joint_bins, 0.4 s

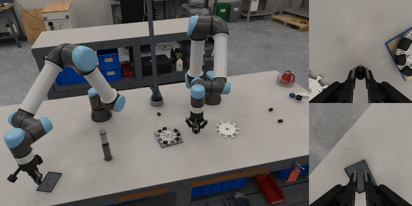R joints -41 26 99 126 90 4, 607 -718 76, 0 0 -100, -71 -70 -1, 13. L joints 20 8 127 134 92 -6, 428 158 64, -1 4 -100, -43 -90 -4, 20. Camera 1388 -263 958, -82 14 -56, 20 98 -4

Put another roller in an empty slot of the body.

128 128 128 128 128 128 40 174 150 86 88 146 193 1
